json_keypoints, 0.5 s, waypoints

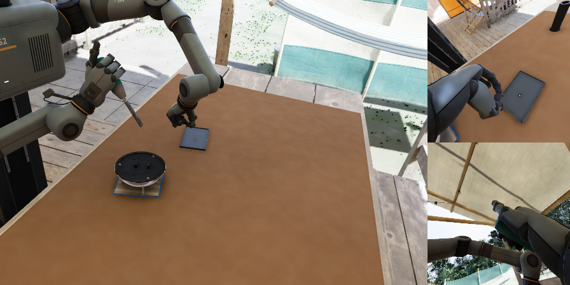R 388 88 1106, -14 97 20, 61 -7 79, 0, tips 71 93 78, 24 42 92, 6 32 80, -12 33 78. L 513 297 844, 22 29 -93, 98 -8 20, 0, tips 17 -39 107, 24 -50 109, 6 -44 66, -13 -42 58. Base. Camera 1050 -610 1478, -36 76 -55, 87 48 10
{"right": {"points": [405.5, -27.9, 1082.6, 382.3, 89.2, 1098.5, 394.4, 87.7, 1114.3], "thumb": [71.0, 93.2, 78.3], "index": [23.9, 41.7, 91.6], "middle": [5.6, 31.6, 80.1], "ring": [-12.2, 33.2, 77.6]}, "left": {"points": [486.5, 261.7, 956.3, 522.5, 295.7, 846.5, 503.0, 297.4, 842.4], "thumb": [17.2, -39.0, 107.3], "index": [24.2, -50.3, 109.2], "middle": [5.6, -44.1, 65.5], "ring": [-13.4, -42.0, 58.0]}, "base": [0.0, 0.0, 0.000]}

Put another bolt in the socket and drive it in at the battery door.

{"right": {"points": [438.4, 14.0, 1194.7, 366.7, 106.5, 1166.2, 375.2, 115.7, 1181.9], "thumb": [66.1, 95.3, 78.8], "index": [24.0, 40.7, 84.3], "middle": [5.6, 32.5, 74.2], "ring": [-12.3, 32.8, 73.2]}, "left": {"points": [522.3, 199.6, 1025.7, 531.6, 239.6, 912.5, 514.2, 230.2, 909.5], "thumb": [18.3, -41.4, 106.3], "index": [24.3, -47.6, 107.2], "middle": [5.6, -44.1, 65.9], "ring": [-13.2, -41.2, 58.6]}}
